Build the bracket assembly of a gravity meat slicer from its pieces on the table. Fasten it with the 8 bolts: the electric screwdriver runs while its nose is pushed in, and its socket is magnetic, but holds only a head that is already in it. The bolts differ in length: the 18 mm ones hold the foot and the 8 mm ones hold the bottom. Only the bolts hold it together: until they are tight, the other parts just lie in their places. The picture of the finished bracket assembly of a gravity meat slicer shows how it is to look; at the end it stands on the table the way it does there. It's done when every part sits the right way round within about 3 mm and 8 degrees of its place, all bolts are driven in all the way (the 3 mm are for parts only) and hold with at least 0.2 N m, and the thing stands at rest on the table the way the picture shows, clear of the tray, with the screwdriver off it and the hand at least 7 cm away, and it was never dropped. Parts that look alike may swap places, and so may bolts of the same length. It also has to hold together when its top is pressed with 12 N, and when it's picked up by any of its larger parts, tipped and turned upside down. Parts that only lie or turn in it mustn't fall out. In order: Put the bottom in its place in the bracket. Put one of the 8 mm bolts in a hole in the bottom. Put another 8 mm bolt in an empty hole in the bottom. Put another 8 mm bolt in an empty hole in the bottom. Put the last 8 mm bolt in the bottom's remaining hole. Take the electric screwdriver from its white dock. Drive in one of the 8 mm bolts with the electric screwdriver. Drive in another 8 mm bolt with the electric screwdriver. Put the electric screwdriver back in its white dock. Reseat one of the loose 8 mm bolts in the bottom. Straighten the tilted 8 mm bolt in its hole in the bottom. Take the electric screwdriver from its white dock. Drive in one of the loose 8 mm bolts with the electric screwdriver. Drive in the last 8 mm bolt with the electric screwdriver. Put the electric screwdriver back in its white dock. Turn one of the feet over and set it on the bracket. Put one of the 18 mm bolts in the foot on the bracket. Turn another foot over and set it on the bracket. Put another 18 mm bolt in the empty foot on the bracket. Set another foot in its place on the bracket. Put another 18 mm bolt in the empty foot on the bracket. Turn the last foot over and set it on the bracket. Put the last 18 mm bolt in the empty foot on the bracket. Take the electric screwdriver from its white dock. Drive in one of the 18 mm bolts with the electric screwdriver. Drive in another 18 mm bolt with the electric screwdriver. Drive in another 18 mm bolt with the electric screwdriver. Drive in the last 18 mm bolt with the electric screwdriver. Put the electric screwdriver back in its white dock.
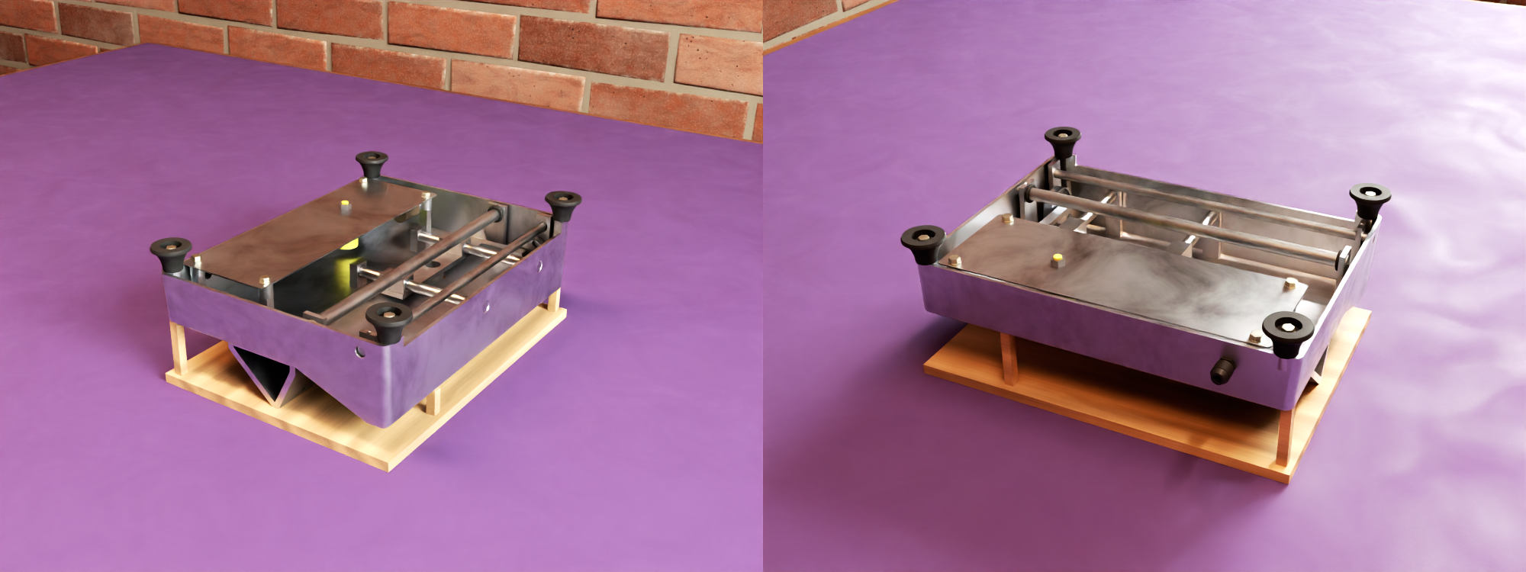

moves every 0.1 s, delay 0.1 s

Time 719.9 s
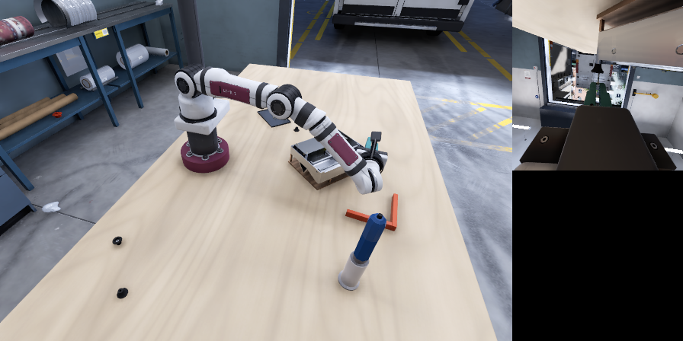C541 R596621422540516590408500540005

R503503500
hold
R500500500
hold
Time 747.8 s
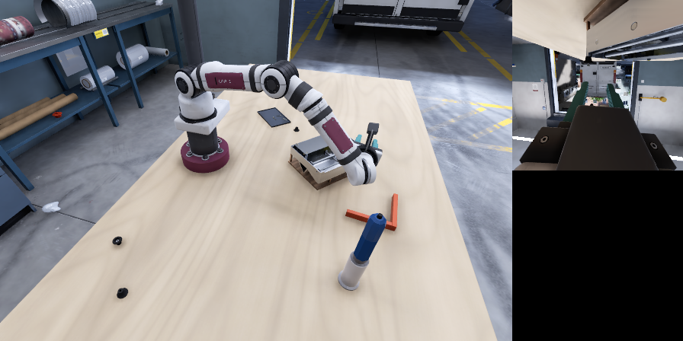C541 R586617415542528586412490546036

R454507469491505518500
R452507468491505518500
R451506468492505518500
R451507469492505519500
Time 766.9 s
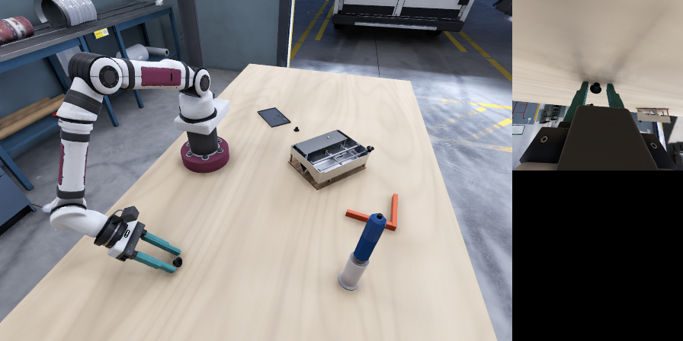C541 R453649331571571496505500600036

R501498500501500508497
R502498499501501513500
R502499499502502517500
R502499499502502518500
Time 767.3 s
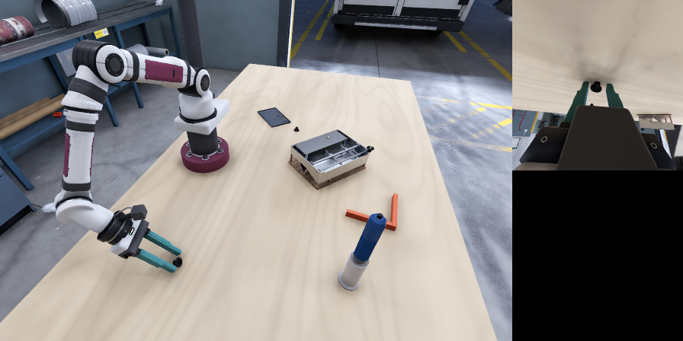C541 R453648330560580496506500600033

R501499500502501519500
R501500500502501519500
R501500500502502519500
R501500499502502519500
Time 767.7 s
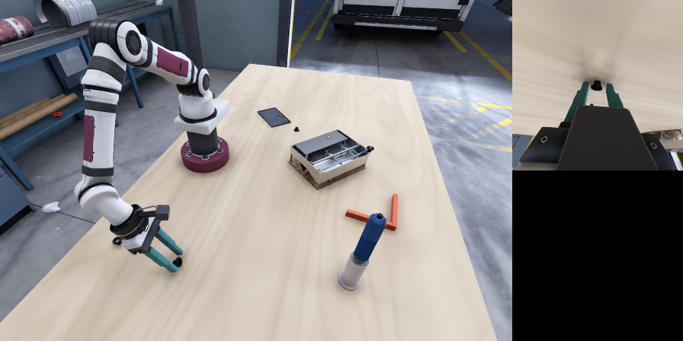C541 R453648330537593497509500600033

R501500499502502520500
R501500499503502520500
R501500500502502519500
R501501500502502519500
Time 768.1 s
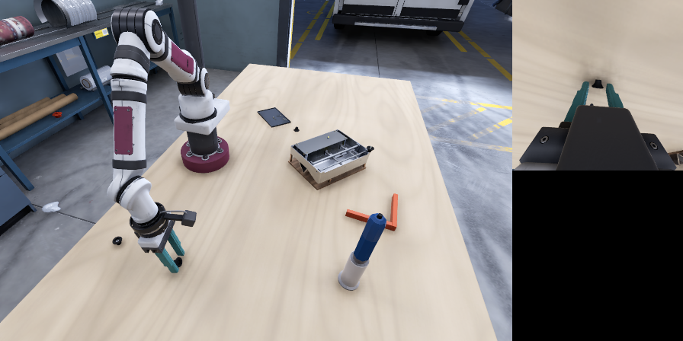C541 R454648330509600500512499599033

R501501499502502519500
R501501499502502520500
R501502499502502519500
R501502499501502516500
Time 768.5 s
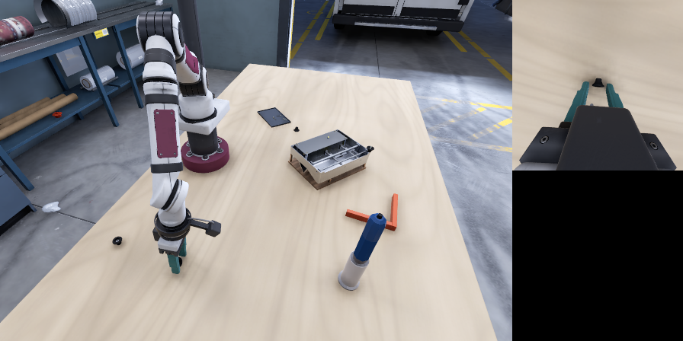C541 R455648329482598502514500599033

R500502500501501512500
R500501500501500508500
R501501500500500505500
R500500500500501503500
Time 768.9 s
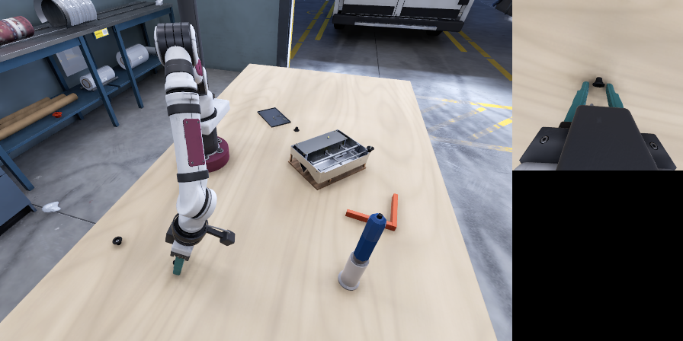C541 R455649329467594504515501599033

R500500500
hold
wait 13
R499500501500499500500
R499500502
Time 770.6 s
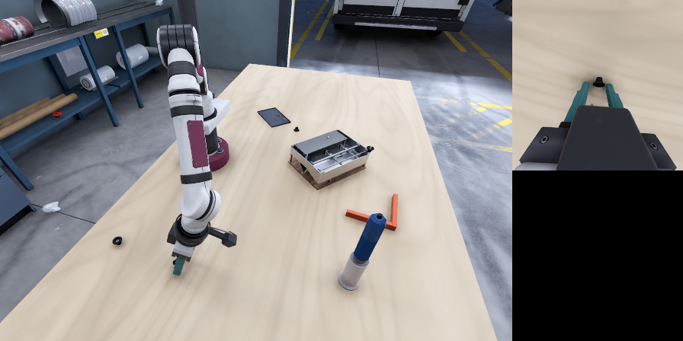C541 R455649329465594504516501599033

R499500501
R499500501
hold
R500499501
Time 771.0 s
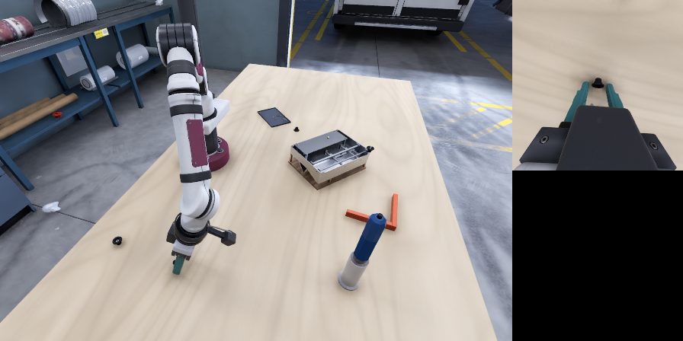C541 R454649330465594504515501599033

hold
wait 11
R500500500500500500494
hold
hold
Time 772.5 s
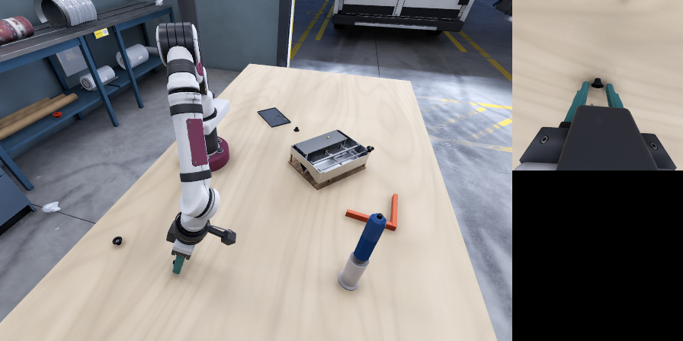C541 R454649330465594504515501599033

R500500500500500500494
hold
R500500500500500500494
hold
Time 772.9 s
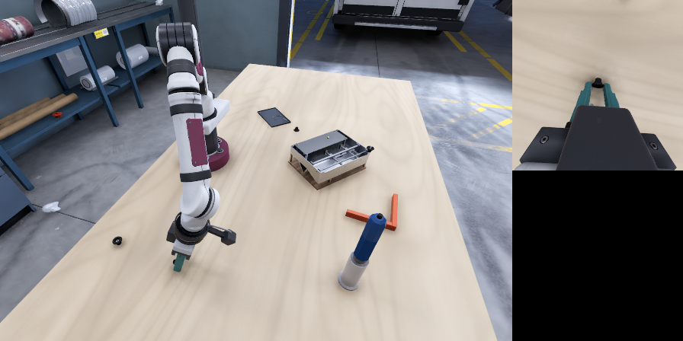C541 R454649330465594504515501599023

R500500500500500500494
hold
R500496500
R501491500
R501489500
R500490501
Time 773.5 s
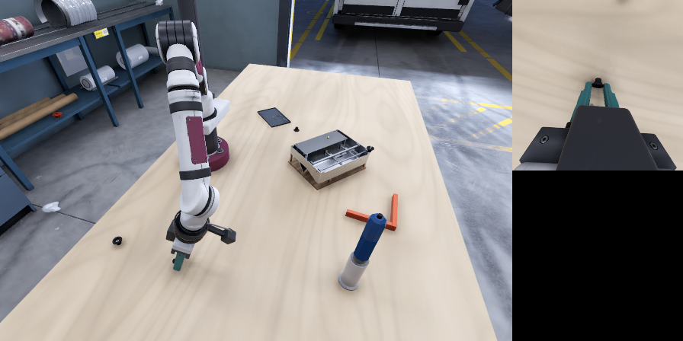C541 R454647330465594504515501599023

R499492501
R499492500
R499495499
R499498500
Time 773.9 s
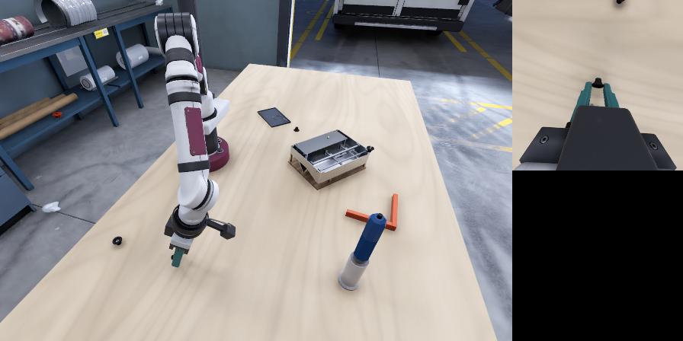C541 R454643330465594504515501599023

hold
hold
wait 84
R500499500
R501490500500499499500
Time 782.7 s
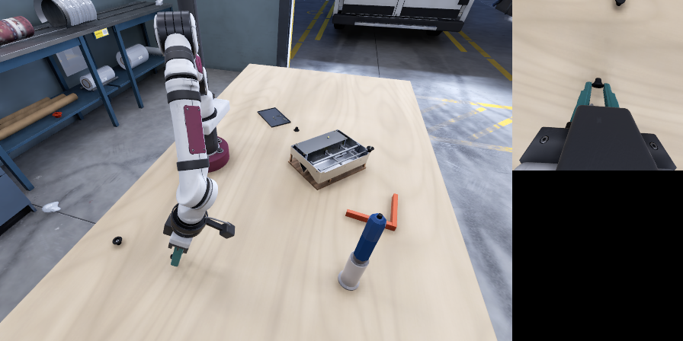C541 R454643330465594504515501599023

R503478502
R514477509501498495500
R529484518501497491500
R541490526502495487500
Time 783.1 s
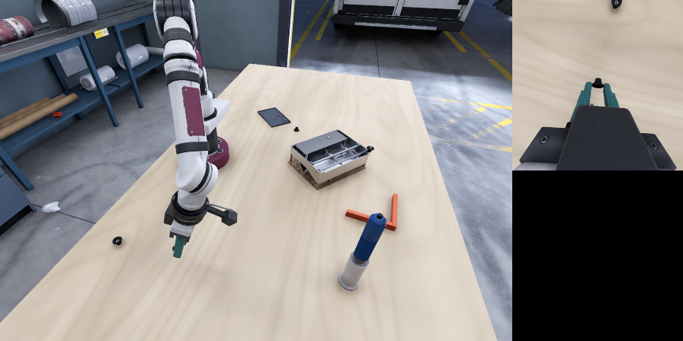C541 R460635334471596503512501599023

R546492530502494485500
R548494531502494483500
R549496532503494483500
R549497531503494483500
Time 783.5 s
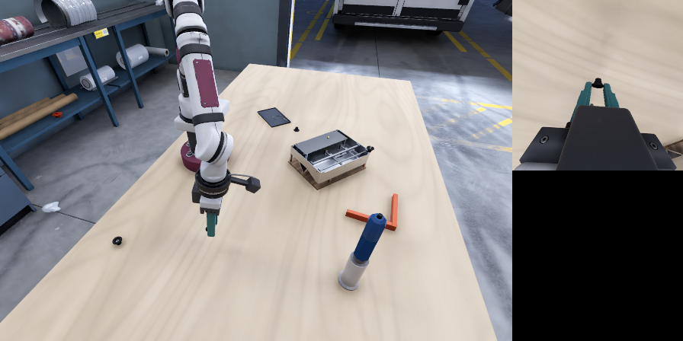C541 R477632345489599502504498600023

R550496530502494483500
R549495531502494483500
R548495533503494483500
R547494533503494483500
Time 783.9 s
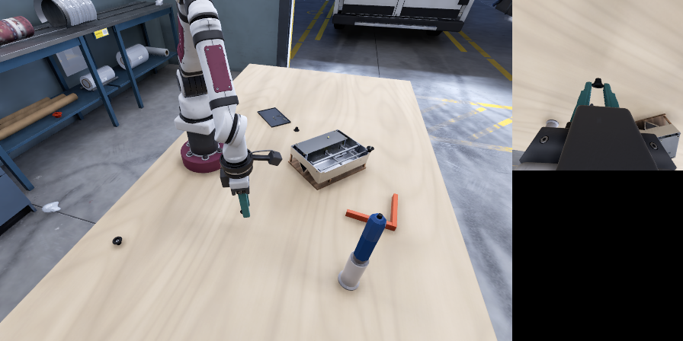C541 R500630359513599505493496600023

R547492532502494483500
R546491532502494482500
R545491532502494482500
R546491532502493483500
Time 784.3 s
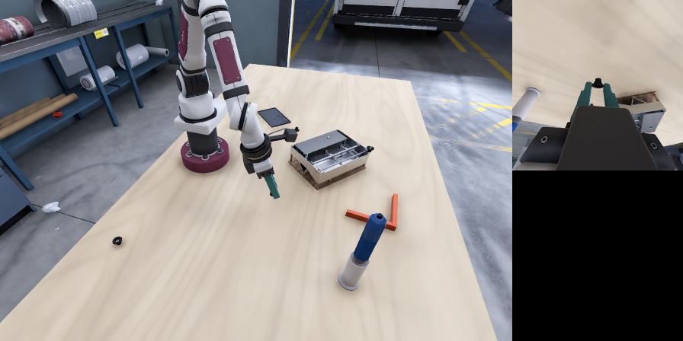C541 R517627371532594509484496599023

R548490532502493483500
R548489532502494483500
R547489533502494483500
R543490530502494484500
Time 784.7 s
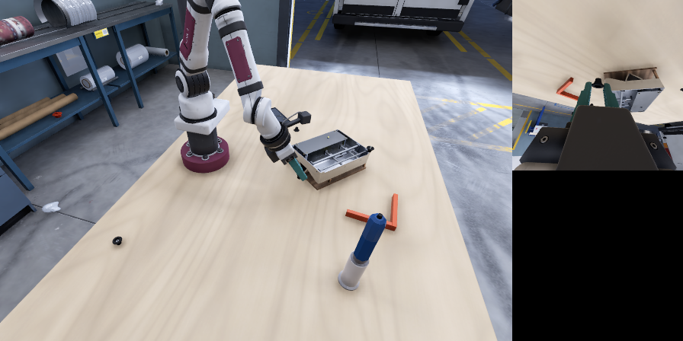C541 R536623385551585514475499597023

R537492527502495485500
R528498520502496489500
R520505513501497492500
R513509507
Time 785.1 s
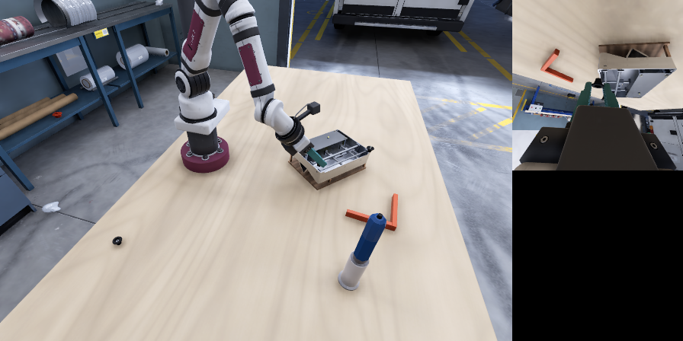C541 R550622395563575520468502595023

R506511504
R502509501500500499500
R500507500
R500505500
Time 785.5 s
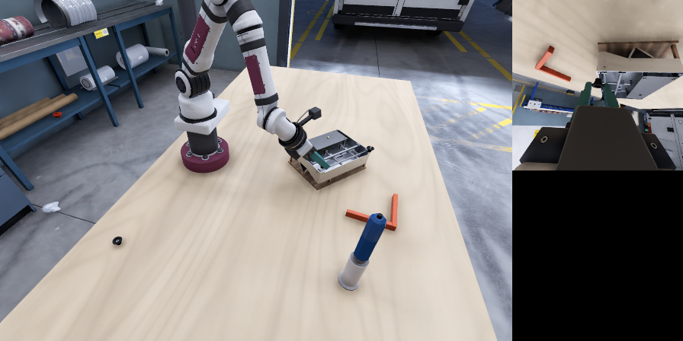C541 R553626396566573521467503594023

R500503500
R500502500
hold
R500501500
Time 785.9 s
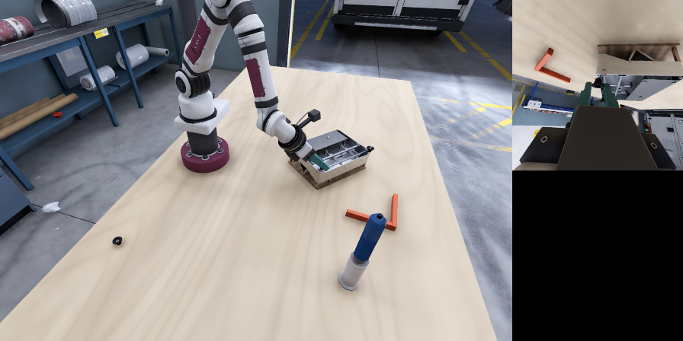C541 R553627396566573521467503594023

R500501501
hold
hold
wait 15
R501502499
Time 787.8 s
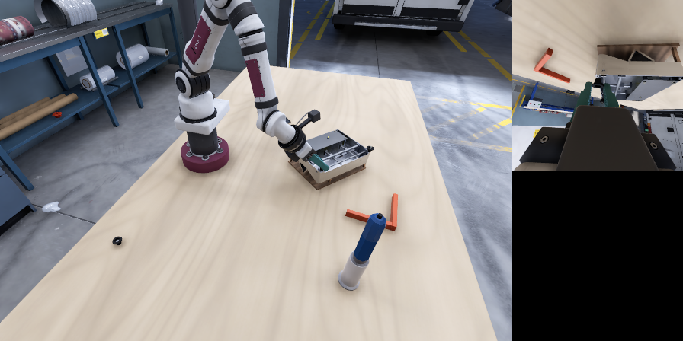C541 R553627397566573521467503594023

R502503498
hold
hold
R500500500
hold
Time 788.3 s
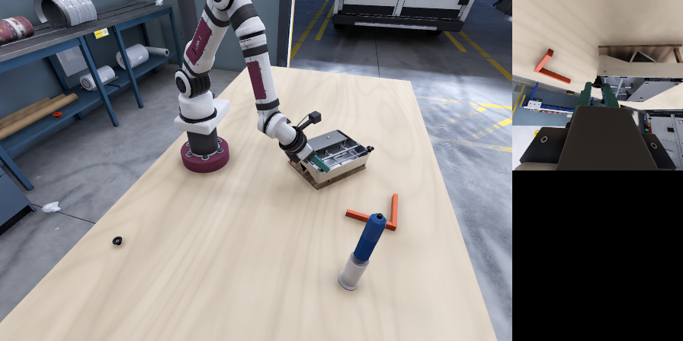C541 R553628396566573521467502594023

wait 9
R500500500501500501500
R500501500501500503500
R500502500
R500503500
R500503500
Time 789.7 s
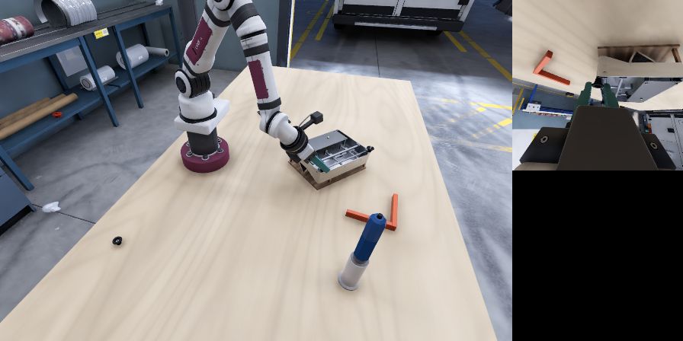C541 R553628396564574521467501594023

hold
hold
R500501500
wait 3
R500500500
hold
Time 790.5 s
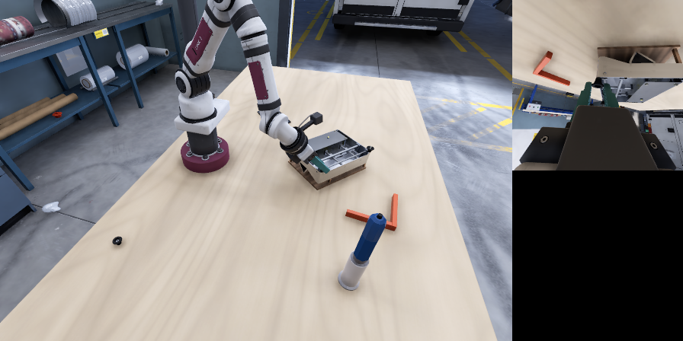C541 R553629396564574521467501595023

hold
R500501500
hold
hold
hold
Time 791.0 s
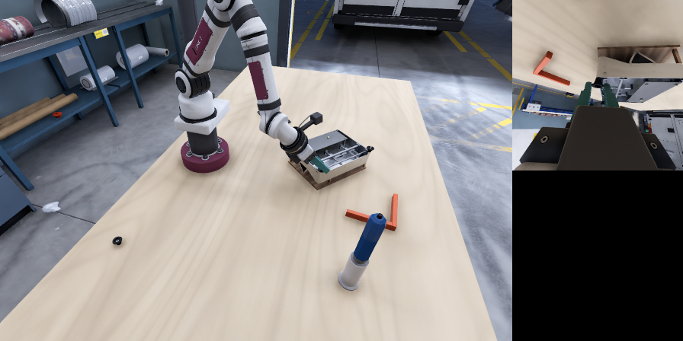C541 R553629396564574521467501594023

hold
R500501500500500500514
R500501500500500500509
hold
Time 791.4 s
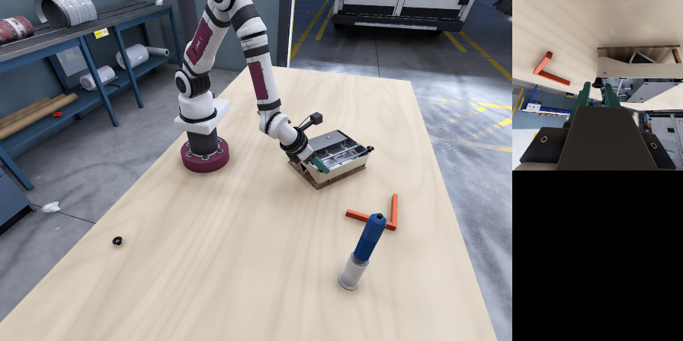C541 R553629396564574521467501595034

hold
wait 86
R500499500
R500497500
R500494501
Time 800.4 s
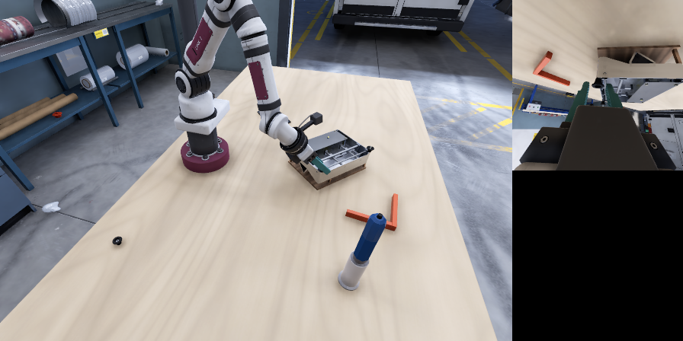C541 R553629396564574521467501594032

R500491501
R500488502500499500494
R501485504500498501500
R503485511499495502500
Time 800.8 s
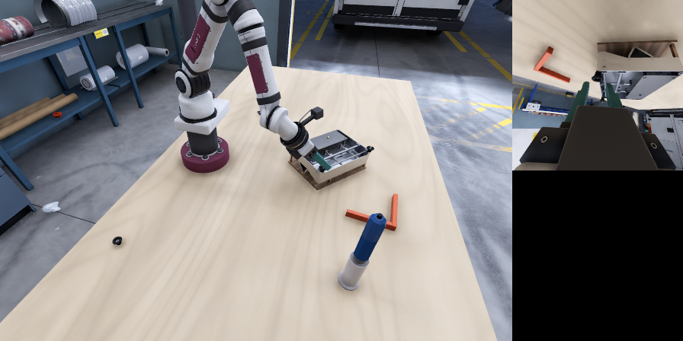C541 R553624397563574522466501594026

R506491523497491503495
R508496534496487505500
R508498540495484506500
R507499543495482506500
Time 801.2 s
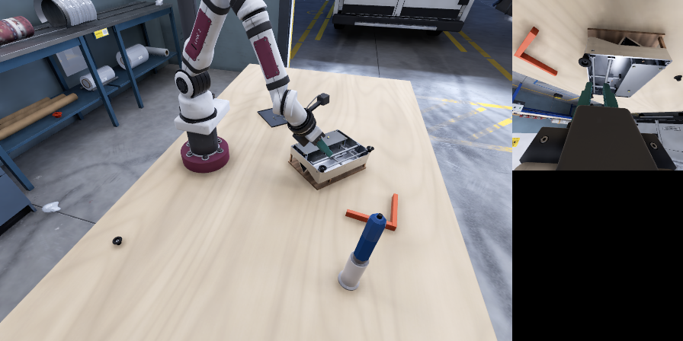C541 R556621409554580527451504587021

R506501544494481505500
R503502544494481505500
R500502544494481505500
R499502544494481505500
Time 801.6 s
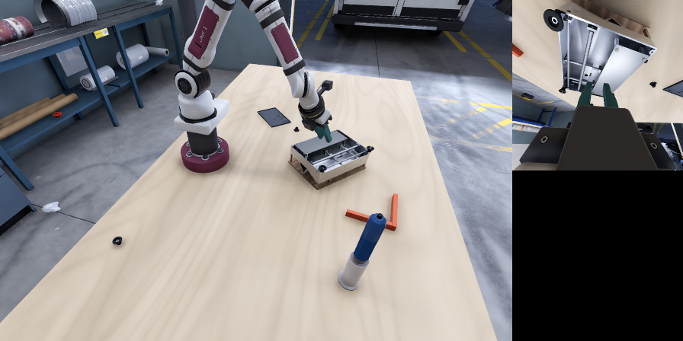C541 R558621428539586531429507570021

R498503544494482505500
R496503543493482505500
R493502542493481504500
R491502541493481504500
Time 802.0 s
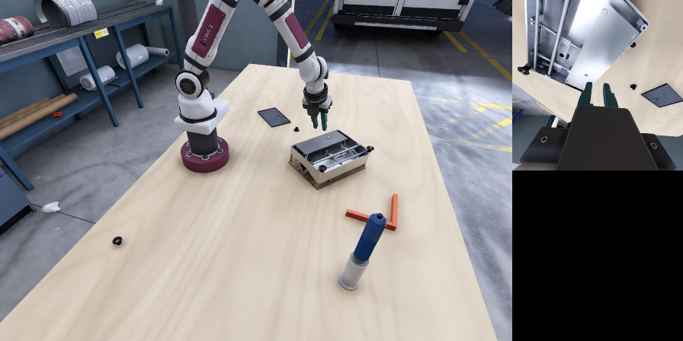C541 R557622444527591530415508552021

R489503542493481503500
R488505542493482503500
R487507541493482503500
R485508539493481503500
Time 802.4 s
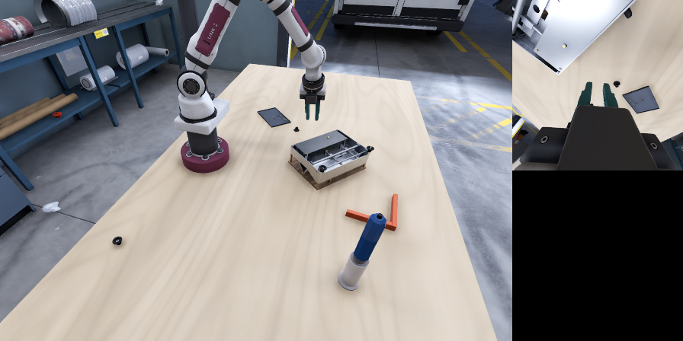C541 R553624461515596525404508527021

R481508538493481502500
R478508537492481502500
R477509536492482501500
R477509535492482501500
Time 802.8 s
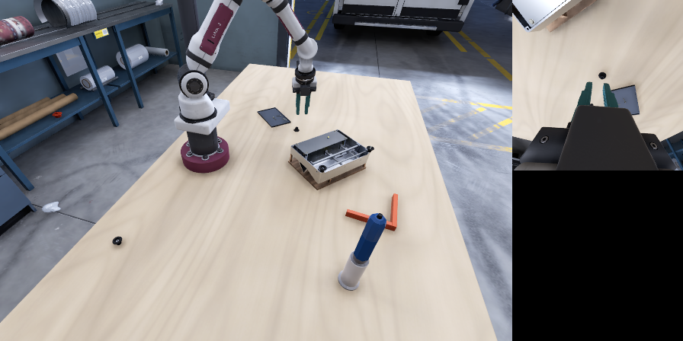C541 R545627477507598516400508499021

R476508534492482501500
R475508532492481501500
R474508531492481500500
R473509530492481500500
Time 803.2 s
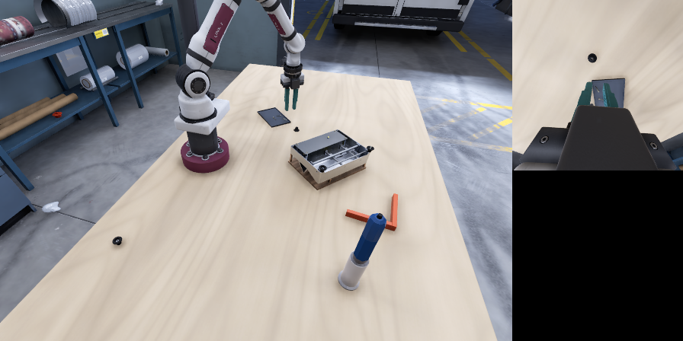C541 R535630491505600505404506472021

R472510529493482500500
R472512527493483499500
R474516523494485499500
R480520517495488499500
